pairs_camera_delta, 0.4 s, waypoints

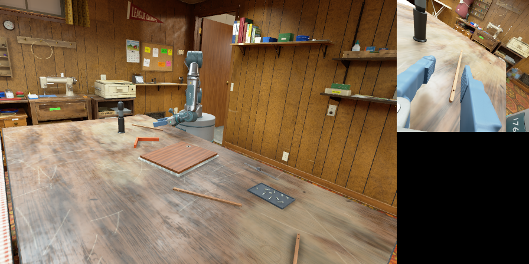R -275 -72 1566, -90 12 42, 36 -35 86, 56. Base. Camera 1213, 7 -96 -28

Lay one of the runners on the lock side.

position x=+0 y=+0 z=+0 rotation rx=-0.1 ry=+0.2 rz=+0.0 grip=+1 | base forward=-7 left=-39 turn_left=-0.1
